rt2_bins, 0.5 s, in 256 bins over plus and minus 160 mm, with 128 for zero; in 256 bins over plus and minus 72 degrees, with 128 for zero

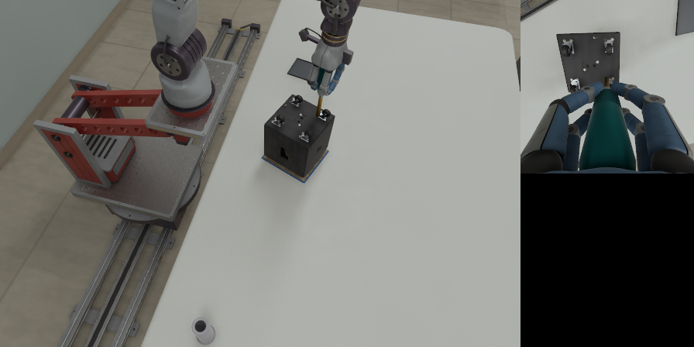R 730 -45 292, -2 1 -100, 35 94 0, 9, tips 20 -12 145, 18 13 146, -18 6 143, -18 -6 143. Base. Camera 764 -795 1001, -14 52 -84, 96 27 0

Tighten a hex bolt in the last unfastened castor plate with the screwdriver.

0 128 128 127 128 128 128 254 128 128 128 128 128 128 128 128 128 128 128 128 128 128 128
